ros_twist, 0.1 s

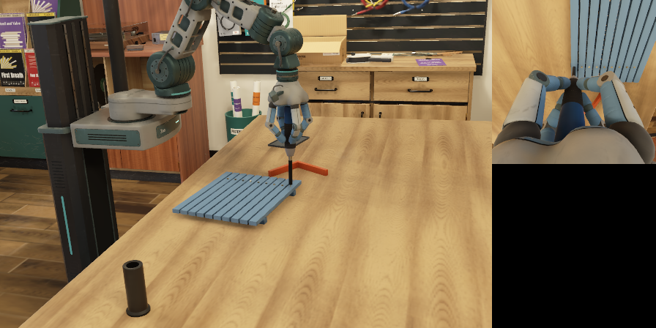R 617 -128 934, 0 -2 -100, -59 81 -2, 24, tips 0 -22 155, 20 0 155, 0 21 155, -21 0 155. Base. Camera 994 -1666 1400, -30 90 -32, 95 30 -5

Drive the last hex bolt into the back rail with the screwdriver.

twist: {linear: {x: 0.005, y: 0.001, z: -0.017}, angular: {x: 0.00, y: 0.00, z: 0.00}}
gripper: {position: 0.009}
thumb: {thumb_x: 0.000, thumb_y: 0.000, thumb_z: 0.000}
index: {index_x: 0.000, index_y: 0.000, index_z: 0.000}
middle: {middle_x: 0.000, middle_y: 0.000, middle_z: 0.000}
ring: {ring_x: 0.000, ring_y: 0.000, ring_z: 0.000}
cmd_vel: {linear: {x: 0.000, y: 0.000}, angular: {z: 0.00}}
